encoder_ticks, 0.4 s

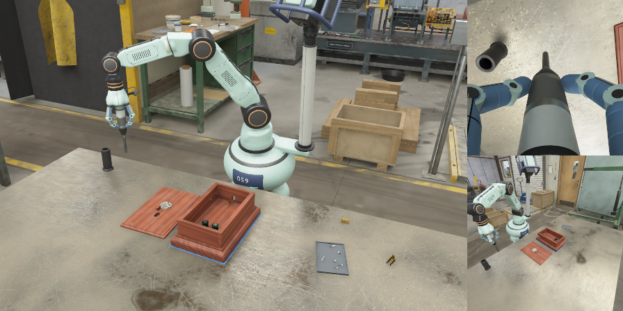R joints 60 26 76 11 74 -104, 285 -462 242, 1 4 -100, 75 66 3, 29, tips 0 -23 145, 22 13 146, -16 9 143. Torso joints 180. Base. Camera 1561 565 907, -82 -34 -45, -39 92 2
2732,2346,2910,2177,2894,861,29,0,-23,145,22,13,146,-16,9,143,180,0,0,2048

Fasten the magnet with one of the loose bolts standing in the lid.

2650,2224,3117,2168,2790,821,15,0,-7,137,-2,-5,131,-1,1,134,180,0,0,2048
